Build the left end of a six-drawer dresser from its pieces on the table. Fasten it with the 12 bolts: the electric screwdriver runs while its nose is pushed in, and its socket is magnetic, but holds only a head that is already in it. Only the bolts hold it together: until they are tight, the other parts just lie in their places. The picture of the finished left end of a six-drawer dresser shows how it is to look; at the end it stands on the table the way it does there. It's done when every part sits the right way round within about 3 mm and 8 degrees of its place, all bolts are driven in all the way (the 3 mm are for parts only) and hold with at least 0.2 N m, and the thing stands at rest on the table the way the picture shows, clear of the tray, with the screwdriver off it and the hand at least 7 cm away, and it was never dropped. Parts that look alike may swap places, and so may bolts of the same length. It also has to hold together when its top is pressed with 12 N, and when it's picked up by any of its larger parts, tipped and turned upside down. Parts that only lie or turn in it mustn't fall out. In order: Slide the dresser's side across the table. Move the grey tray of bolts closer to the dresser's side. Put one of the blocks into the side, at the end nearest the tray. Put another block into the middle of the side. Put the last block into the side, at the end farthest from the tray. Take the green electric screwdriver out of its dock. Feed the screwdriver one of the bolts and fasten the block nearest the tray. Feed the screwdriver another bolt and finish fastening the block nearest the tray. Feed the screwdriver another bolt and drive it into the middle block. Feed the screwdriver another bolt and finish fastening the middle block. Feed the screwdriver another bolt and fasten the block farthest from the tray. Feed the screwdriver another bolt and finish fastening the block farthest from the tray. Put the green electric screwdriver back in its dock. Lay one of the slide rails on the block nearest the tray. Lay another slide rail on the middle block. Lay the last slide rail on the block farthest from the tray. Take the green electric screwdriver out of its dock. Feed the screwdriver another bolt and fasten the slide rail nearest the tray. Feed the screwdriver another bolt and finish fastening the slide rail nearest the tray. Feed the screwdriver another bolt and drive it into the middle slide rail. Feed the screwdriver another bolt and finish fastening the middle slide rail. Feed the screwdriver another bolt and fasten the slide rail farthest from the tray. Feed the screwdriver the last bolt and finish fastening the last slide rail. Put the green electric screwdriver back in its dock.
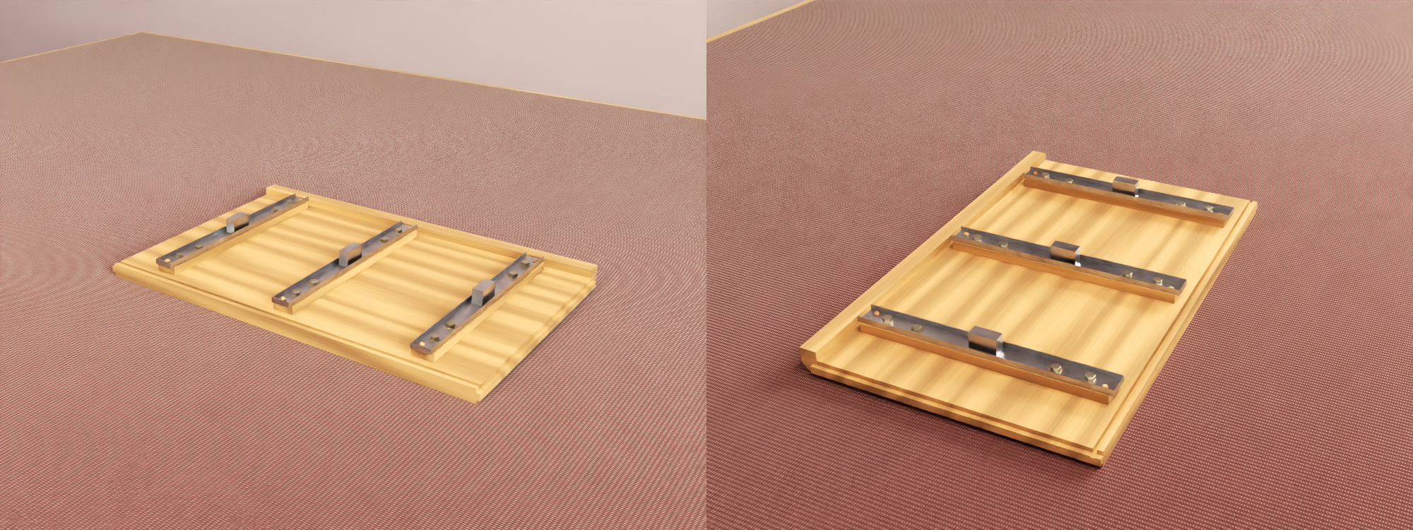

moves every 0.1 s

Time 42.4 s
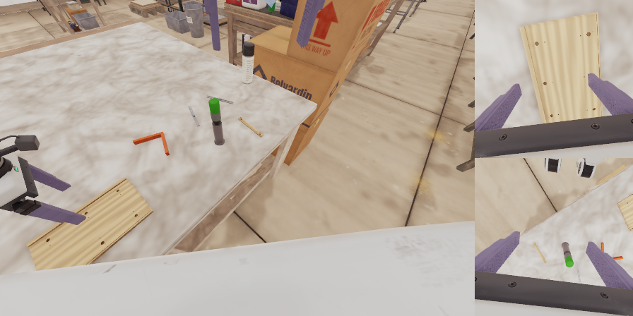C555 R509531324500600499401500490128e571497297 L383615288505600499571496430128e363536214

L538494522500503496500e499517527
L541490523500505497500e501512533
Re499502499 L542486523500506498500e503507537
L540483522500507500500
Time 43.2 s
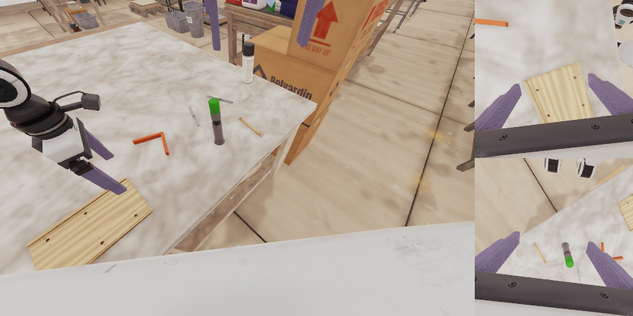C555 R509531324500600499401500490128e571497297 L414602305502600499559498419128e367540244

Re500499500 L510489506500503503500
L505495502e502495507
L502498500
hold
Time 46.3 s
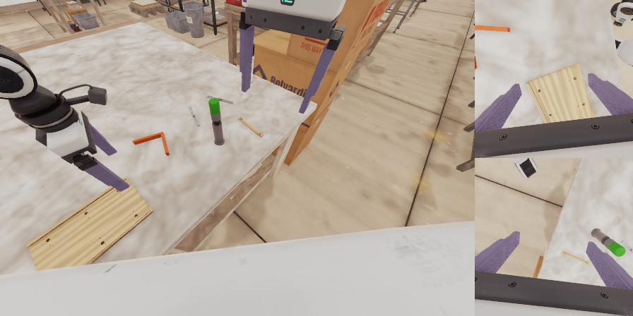C555 R521561327499600500419499559128e588502295 L416599306501600499557499418128e368538248

R517544504499532500500
R518545503500532500500
R518545502500532500500
R518544502500531500500
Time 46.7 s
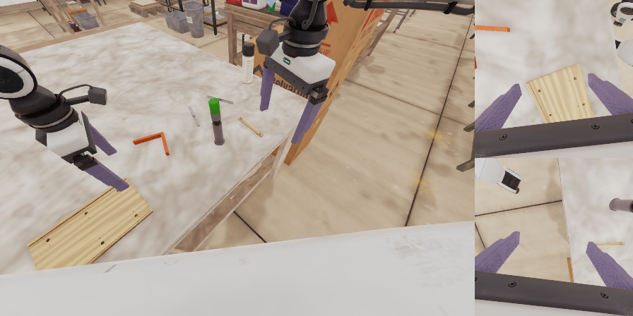C555 R529581328499600500458500591128e595509295 L416599306501600499557499418128e368538248

R518544502500531500500
R518544501500532500500
R518543501500532500500
R517542501501531500500e511514497
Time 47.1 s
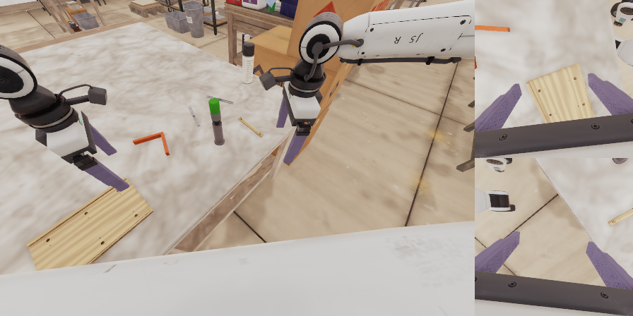C555 R538601328500600500506500600128e601517295 L416599306501600499557499418128e368538248

R517541500501530500500
R515536500500527500500
R512530501500522501500
R508521501500515500500
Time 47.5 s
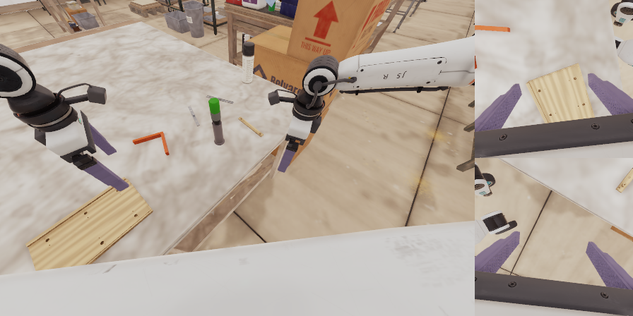C555 R544616328499600500542500591128e605523294 L416599306501600499557499418128e368537248

R505513500500509500500
R502505500501504500500
hold
R500500500
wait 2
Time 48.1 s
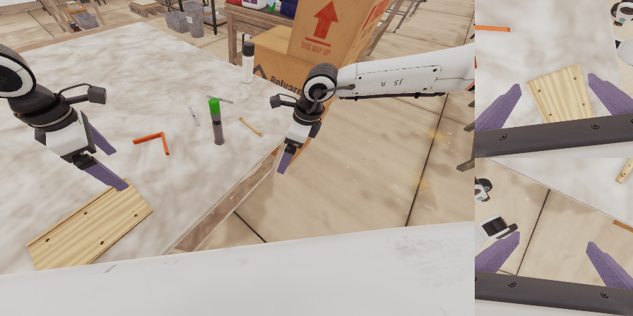C555 R544618328499600501547500588128e606524294 L416599306501600499557499418128e368537248

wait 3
B499500502
R498500501 L498500499 B498500507
R494500502500499500500 L495500495500498500500 B496500514
R490500503500497500500 L492500493500497500500 B494500521
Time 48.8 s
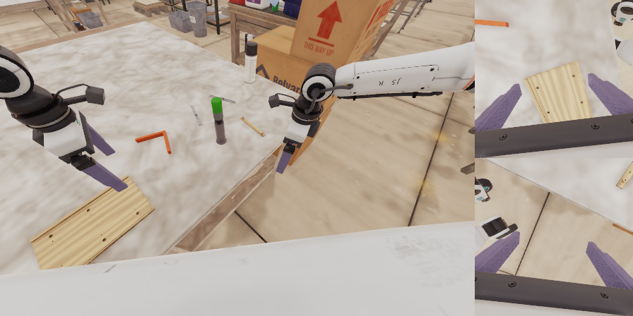C555 R543618328499600501547500588128e604524294 L415599305500600499558499419128e367537247

R488499503500497500500 L491500491500497500500 B492500527
R488499503500497500500e489497507 L491500491500497500500 B491500533
R489500503500497500500 L492500491500498500500 B489499540
R488500504500497500500 L491500491500498500500 B487499546
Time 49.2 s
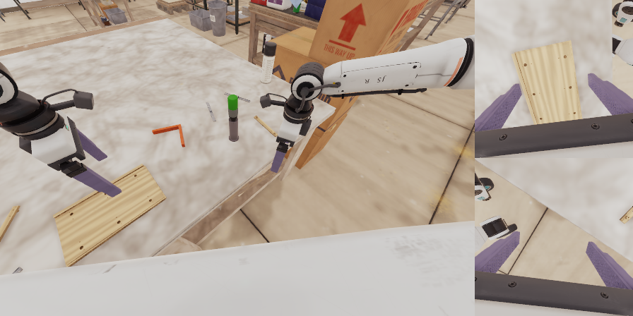C555 R538619330500600500542500591128e600524297 L411600301501600499562499421128e366538241

R488500504500497500500 L491500491500497500500 B485499551
R489499502 L492500491500497500500 B484499557
R490500502501498500500 L493500492500497500500 B483499562
R491500502501498500500 L493500493500498500500 B481499566
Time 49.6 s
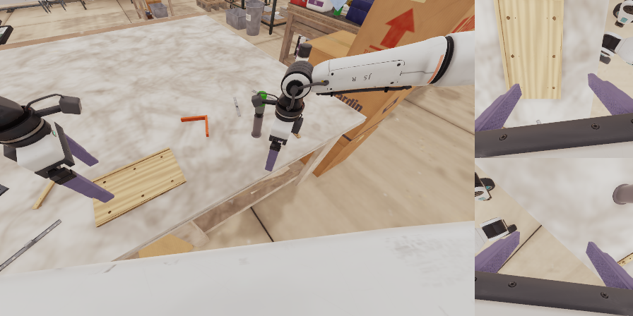C555 R533619331500600500539500592128e595525300 L407600297501600499565499424128e364537236

R491500502500498500500 L494500493500498500500 B480499569
R492500501500498501500 L495500493 B479499572
R493500501500498501500 L495500494500499500500 B479499576
R494499501 L496500495500498500500 B478498578
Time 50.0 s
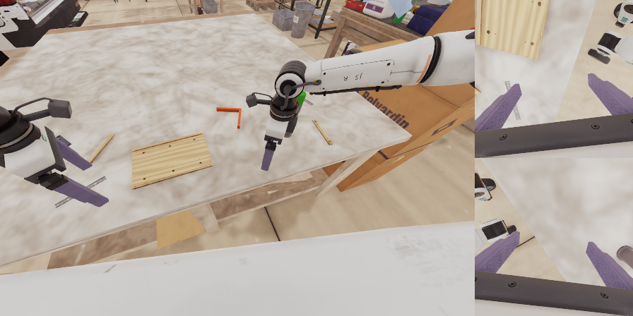C555 R530619332499600500536500593128e593525301 L404600294501600500567499426128e364537231

R495499502501499500500 L497500496 B477498580
R497500501501499500500 L498499496 B477498581
R497500500500499500500 L498499497 B477498582
R498500501 L498500499500499500500 B477498582
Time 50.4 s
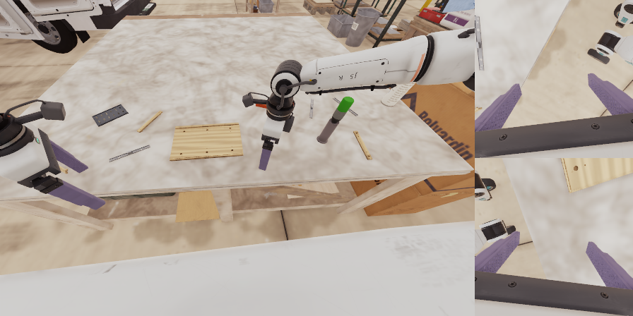C555 R528619332499600500535500594128e591525302 L403600293501600500568499427128e363537229

R499500501 B477499581
R500500500 B477499580
R501500499 L501500501 B478498579
R503500499 L503500502499501501500 B478498577
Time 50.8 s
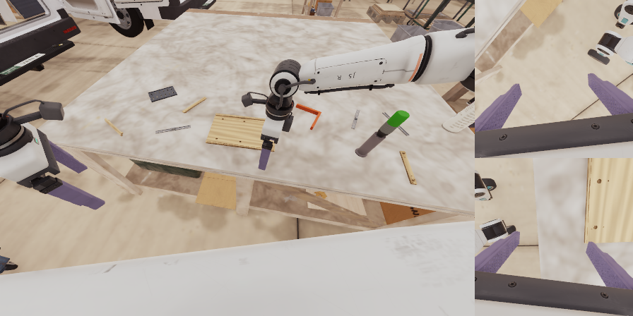C555 R528619332499600500535500594128e591525302 L403600293501600500568499427128e363537229

R505500500500501500500 L504500503 B479499573
R505500499 L503500503500501500500 B480499570
R506500499501501500500 L503500504 B481499567
R507500499501502500500 L505500505500502500500 B483499562
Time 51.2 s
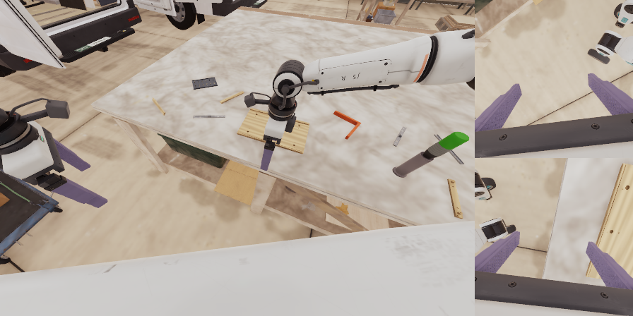C555 R530619332500600501536500593128e593525301 L405600294501600499567499426128e364537231

R508500498500502500500 L506500506 B484499557
R509501499500502500500 L506500507500502500500 B485499553
R509500498500502500500 L506500507500502500500 B486499547
R509499497500502501500 L507500508500502500500 B488499541
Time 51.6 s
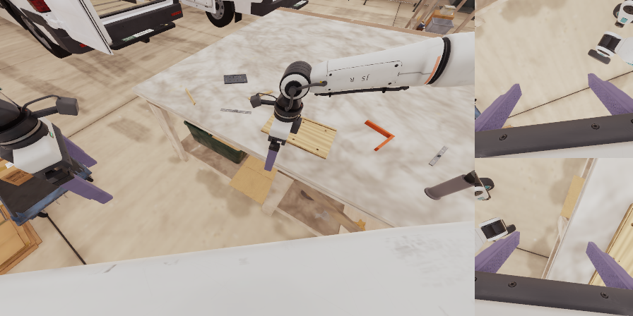C555 R533619331500600501539499592128e596525300 L407600297501600500565499424128e364538236

R510500498500503501500 L508500509500503500500 B490500535
R511501498500503500500 L508500509500503500500 B492500529
R511501497500502500500 L508500508500502500500 B494500522
R512500496500503500500 L508500508500503501500 B496500516
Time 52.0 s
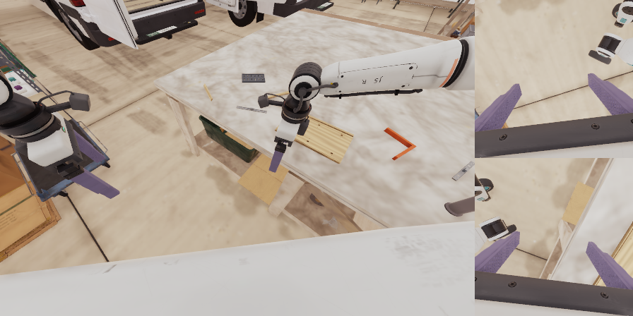C555 R538619330499600501542499591128e601525297 L411600301501600499562499422128e366538241

R513500496499503500500e508496494 L509500510500503501500 B498500509
R512500496499503500500 L509500510500503500500 B500500504
R509500497500502500500 L508500507 B506500504
L504499503500501500500 B515500508
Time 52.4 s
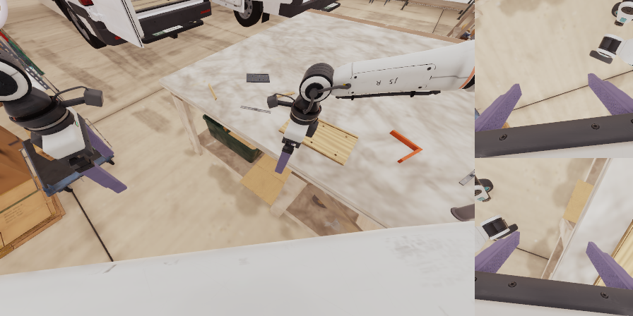C555 R543618328499600501546500589128e604524295 L415599305500600499559499419128e367538247

R498501502 L498500500500500500500 B524500514
R493501504499499500500 L494501497500499500500 B532501519
R491500503500498500500 L493501494500498500500 B540501524
R492500503500498500500 L494501494500497500500 B547501528
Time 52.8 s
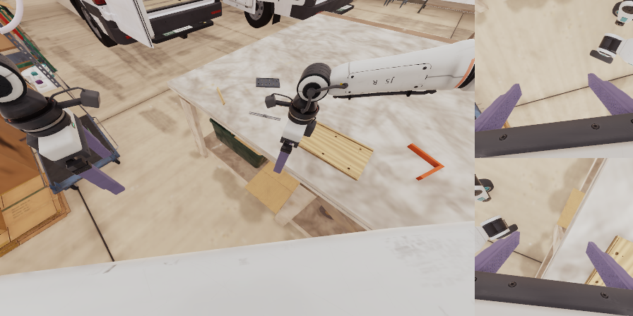C555 R541618329499600501545500589128e603524296 L413599303500600500560500420128e367538245

R493501504500498500500 L495501495 B553501532
R493501503500498500500 L495501495499499499500 B557502535
R493500502500498500500 L496500496499499499500 B561502537
R495500502 L496500497500498500500 B565502538
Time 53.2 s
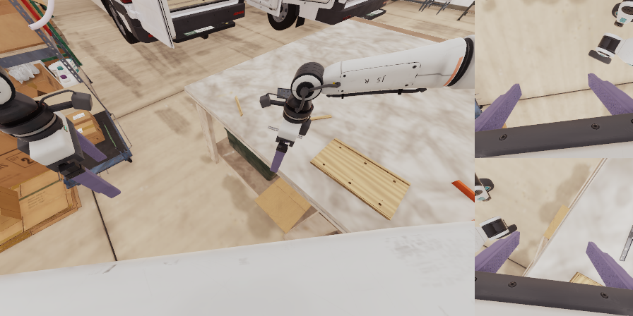C555 R538618330499600501542500591128e600524298 L411599301501600499562499421128e366538241

R497500502500499500500 L497500497 B567503540
R497500502 L498500498 B567503541
L498500498 B567503541
B566502540
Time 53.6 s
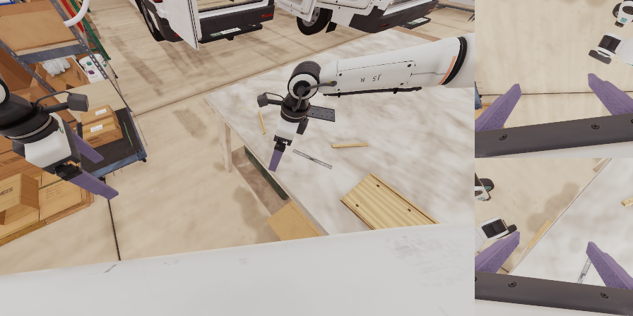C555 R537618331499600501541500591128e599524298 L410599300501600500563499422128e365538239

L501500501 B563502538
R502500499 L502500502 B559502535
R503499498500501500500 L501500502 B555502533
R504500498 L502500502500501500500 B549502530
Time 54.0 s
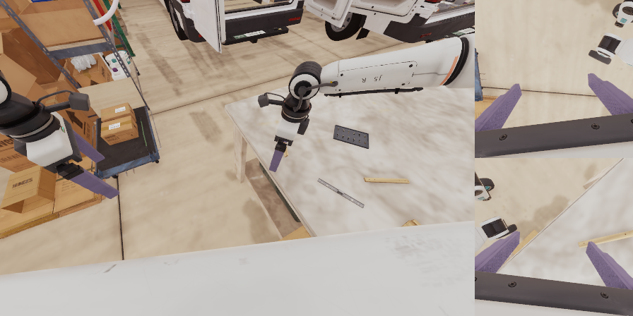C555 R538618330499600500542500591128e599524298 L410599300501600499563499422128e366538240

R505500498500501500500 L504500503 B543501526
R506499497501502500500 L505500504500502500500 B536500521
R507499497501502500500 L505500505 B528500517
R507500497500502500500 L505500505500502500500e502496508 B519500512
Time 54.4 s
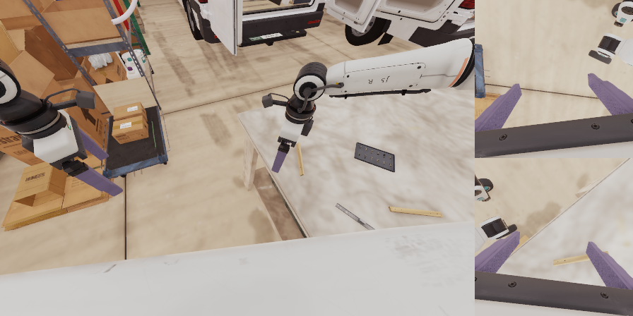C556 R540618329499600501544500590128e602524296 L412600302501600499561499421128e366538243

R507499497500502500500 L505499505500502500500 B511500507
R509499496500502500500 L506499505501502500500
R509500496500502500500 L507499505501502500500
R506500497 L505499504
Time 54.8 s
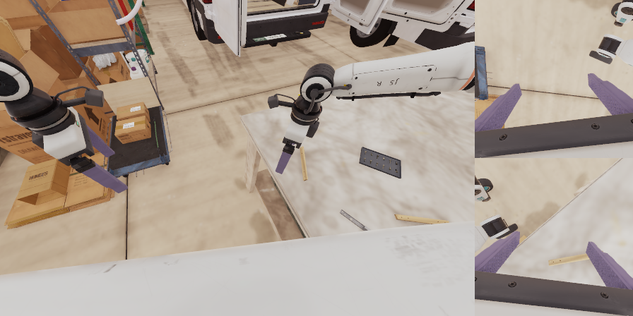C555 R544619328499600501547500588128e605525294 L415600305501600499558499419128e368538247

R503500499500501500500 L503500503500501500500
hold
hold
hold
hold
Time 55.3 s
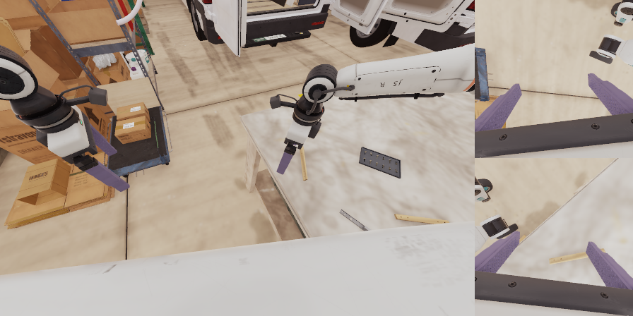C555 R544619328499600501548500588128e606525294 L416600306501600499557499418128e368538248

hold
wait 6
R503500500
R508500501
R516499502
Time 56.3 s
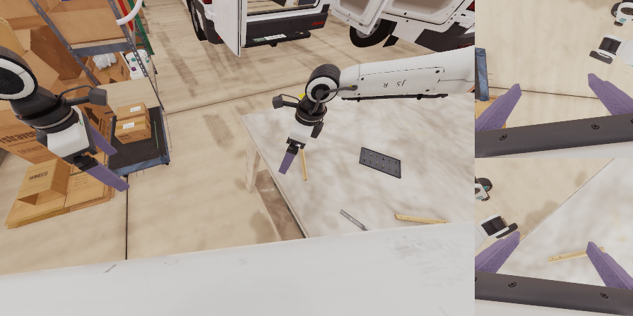C555 R547619328499600501548500588128e607525293 L416600306501600499557499418128e368538248

R526499504
R536501505500501500500
R546502506
R551501506
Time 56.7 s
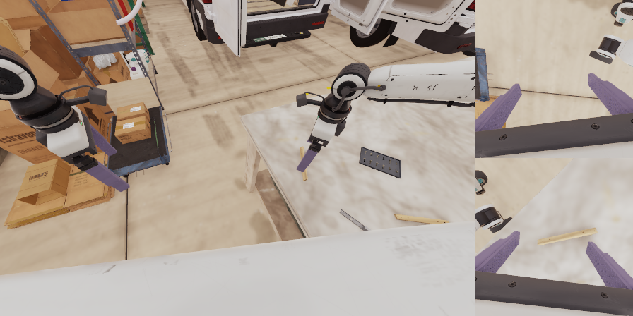C555 R565619330499600501548500588128e616527285 L416600306501600499557499418128e368538248

R551500507e522503475
R551499507500501499500
R551500506
R551501505500501500500
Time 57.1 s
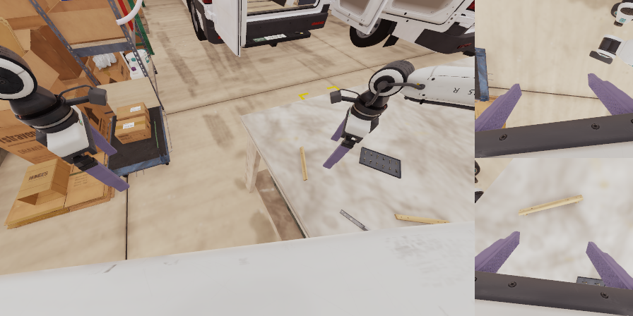C555 R587619333499600501549500587128e625529274 L416600306501600499557499418128e368538248

R551500503
R551499501500501499500
R552500500e509502482
R552500498
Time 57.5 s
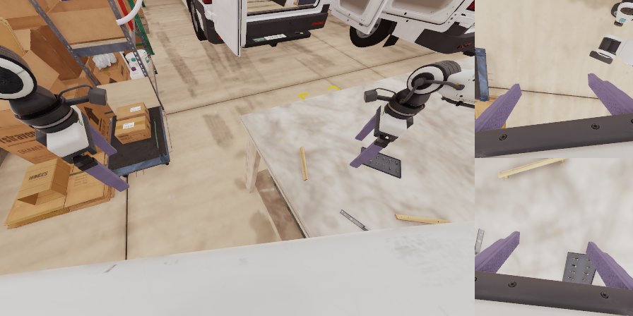C555 R611618333499600501550500587128e630531265 L416599306501600499557499418128e368538248

R551499497
R551499495500501499500
R551499494
R550500493
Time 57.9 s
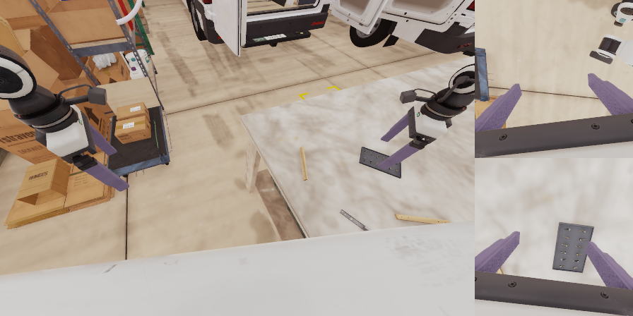C555 R634618331499600501551500586128e633533258 L416599306501600499557499418128e368538248

R549501493500501499500
R546501495
R541501496500501500500
R532501498e498497505
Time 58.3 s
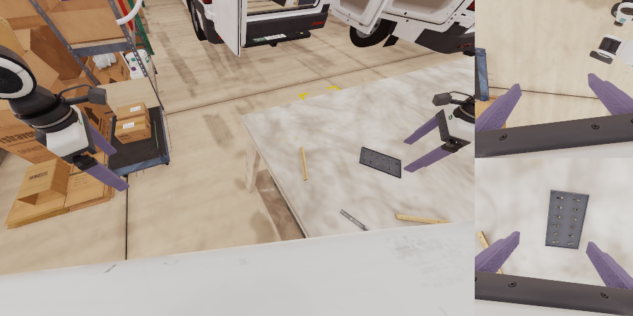C555 R653619328498600501552500586128e633535258 L416599306501600499557499418128e368538248

R522501499
R512501500
hold
R501499500
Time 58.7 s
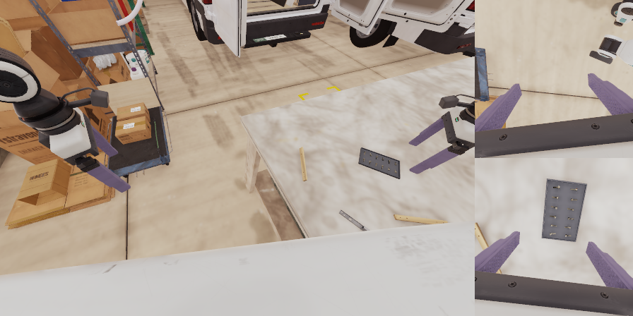C555 R657620328499600501552500586128e633535260 L416601306501600499557499418128e368538248

hold
hold
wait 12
R500501501500500500486
R499506503
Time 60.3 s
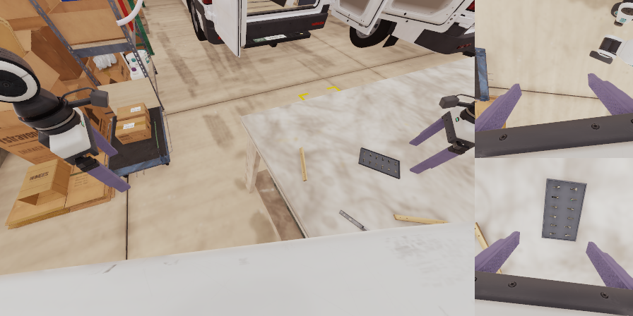C555 R658620328499600501552500586128e633535260 L416601306501600499557499418128e368538248

R497512506
R494522509500499500500
R491531512500498499500
R491533512
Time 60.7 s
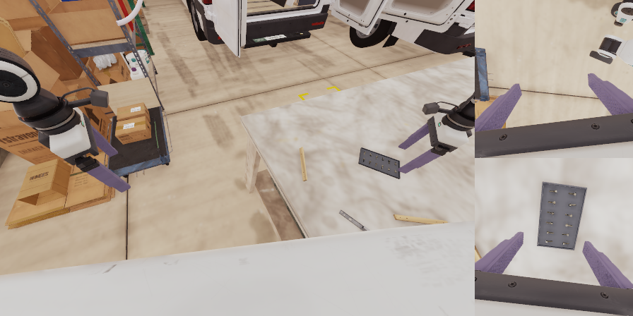C555 R655629332499600500551500586114e630537266 L416601306501600499557499418128e368538248

R493529510501499500500
R496522507501499500500
R499516505
R500513503
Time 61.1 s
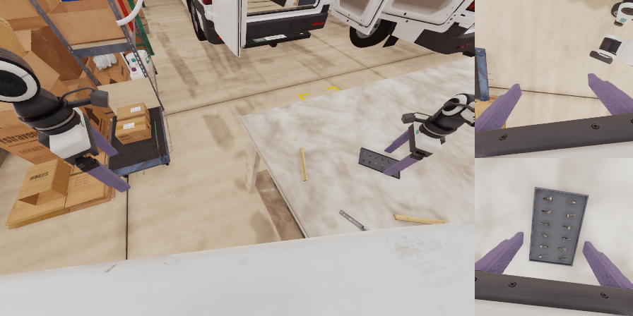C555 R653640335500600501550500587114e627542272 L416601306501600499557499418128e368538248

R499511501
R500507499
R500504500
hold
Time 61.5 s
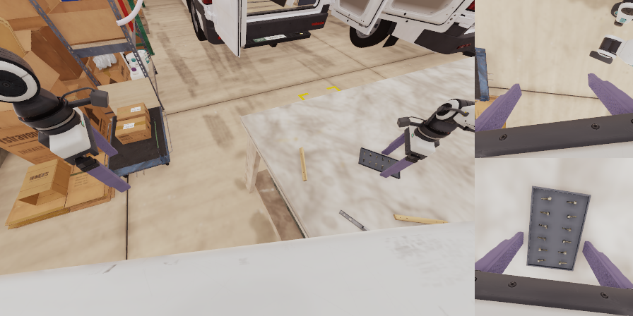C555 R653644336500600501550499587114e626544273 L416601306501600499557499418128e368538248

hold
R500500500500499500460
R500500500500500500460
R500500500500500500460
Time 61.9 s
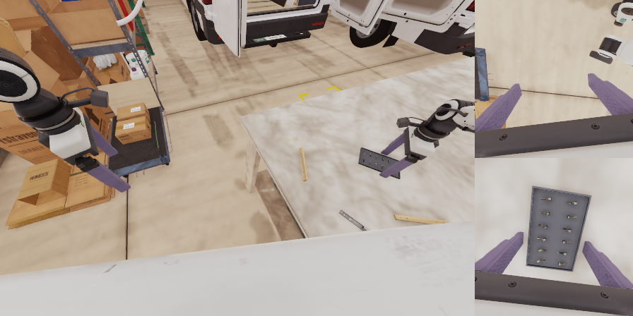C555 R653644336500600501549499587114e626544273 L416601306501600499557499418128e368538248

hold
R500500500500500500460
R500500500500500500490
R500500500500500500490
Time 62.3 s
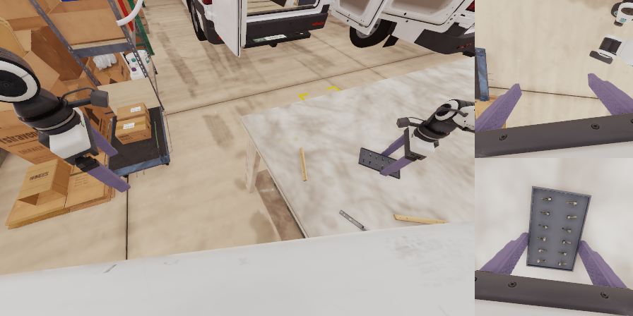C555 R653644336500600501549499587095e626544273 L416601306501600499557499418128e368538248

R500500500500500500490
hold
hold
hold
hold
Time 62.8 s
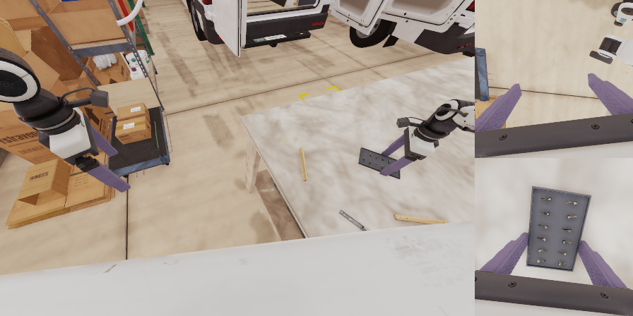C555 R653644336500600501549499587096e626544273 L416601306501600499557499418128e368538248

hold
hold
hold
hold
hold
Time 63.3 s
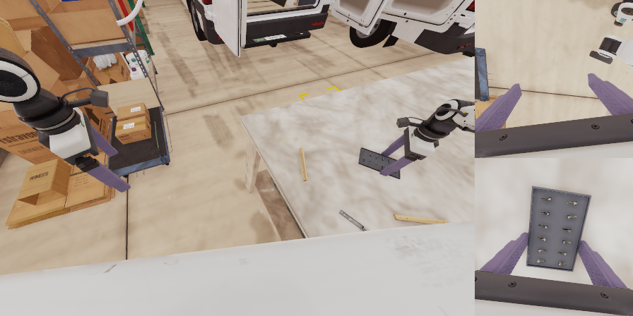C555 R653644336500600501549499587096e626544273 L416601306501600499557499418128e368538248

hold
hold
hold
hold
hold
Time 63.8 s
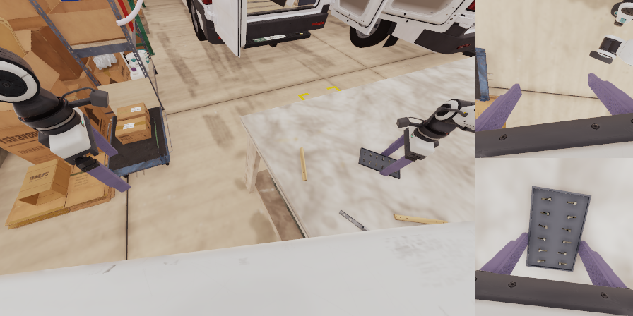C555 R653644335500600501549499587096e626544273 L416601306501600499557499418128e368538248

hold
hold
hold
hold
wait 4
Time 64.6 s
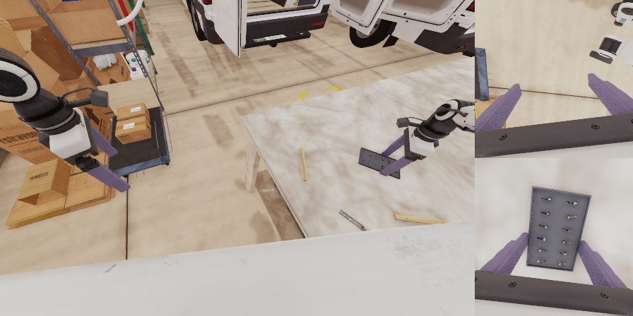C555 R653644335500600501549500587096e626544273 L416601306501600499557499418128e368538248

Re502507496
Re503511494
Re502510495
Re501509496
